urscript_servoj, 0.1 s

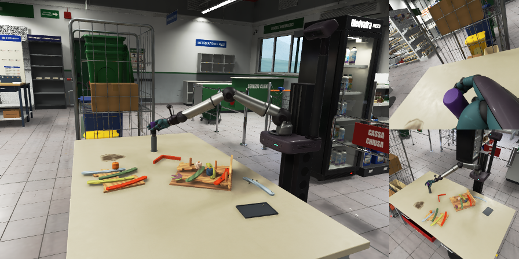R joints 32 69 -6 49 48 -5 33, 770 -474 166, 87 1 -49, -1 -100 -3, 71, tips 15 4 124, 23 90 125, 6 90 125, -10 40 65, -21 39 59. Torso joints 642. Base. Camera 1203 1310 573, -38 -90 -22, -92 39 3
servoj([0.5637, 1.2013, -0.0991, 0.8605, 0.8302, -0.0867, 0.5735])
rq_move(67)
set_thumb([0.015, 0.004, 0.124])
set_index([0.023, 0.090, 0.125])
set_middle([0.006, 0.090, 0.125])
set_ring([-0.010, 0.040, 0.065])
set_little([-0.021, 0.039, 0.059])
set_torso([0.642])
set_base([0.000, 0.000, 0.0000])

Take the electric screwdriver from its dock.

servoj([0.5647, 1.2015, -0.0968, 0.8583, 0.8275, -0.0860, 0.5721])
rq_move(104)
set_thumb([0.015, 0.016, 0.124])
set_index([0.024, 0.079, 0.125])
set_middle([0.006, 0.079, 0.125])
set_ring([-0.010, 0.040, 0.066])
set_base([0.000, 0.000, 0.0004])
